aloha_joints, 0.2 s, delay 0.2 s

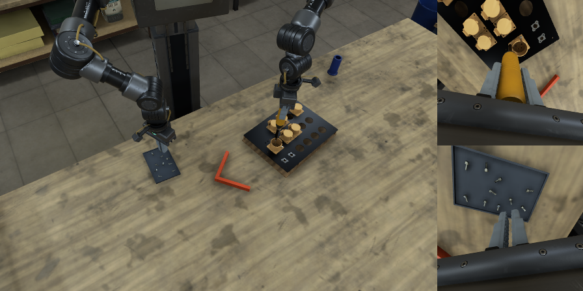R joints 87 24 -122 98 -56 -8 36, 491 -196 51, 2 2 -100, -80 -60 -3, 7. L joints 105 22 -123 89 -63 15 41, 577 222 204, 0 0 -100, 91 -42 0, 30. Torso joints 776. Base. Camera 1242 -256 1047, -56 21 -80, 31 95 3
[1.837, 0.392, -2.140, 1.549, -1.108, 0.256, 0.710, 0.28, 1.516, 0.414, -2.130, 1.715, -0.977, -0.138, 0.635, 0.06, 0.776, 0.000, 0.000, 0.000]

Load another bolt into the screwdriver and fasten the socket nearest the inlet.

[1.839, 0.392, -2.140, 1.551, -1.109, 0.257, 0.711, 0.00, 1.484, 0.402, -2.135, 1.669, -0.978, -0.131, 0.643, 0.08, 0.776, 0.000, 0.000, 0.000]
